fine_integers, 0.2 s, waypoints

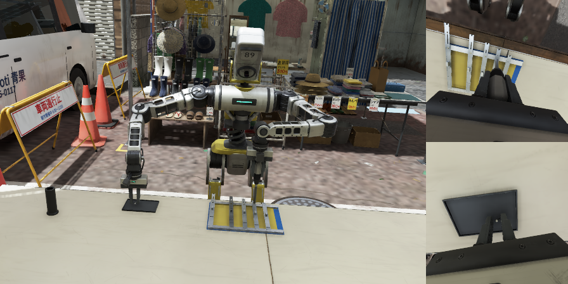R 405 -477 784, -1 0 -100, 7 -100 0, 18. L 367 63 930, -1 0 -100, 3 100 0, 30. Base. Camera 1835 -142 1608, -94 0 -34, -2 100 5
40530,-47694,78363,-31391,-1115,135,1846,36692,6282,92962,-450,-31303,29,2983,0,0,0

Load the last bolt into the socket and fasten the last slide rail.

40699,-47920,79322,-31220,-3513,163,1846,36681,6277,93050,-453,-31306,29,0,-4,2,1
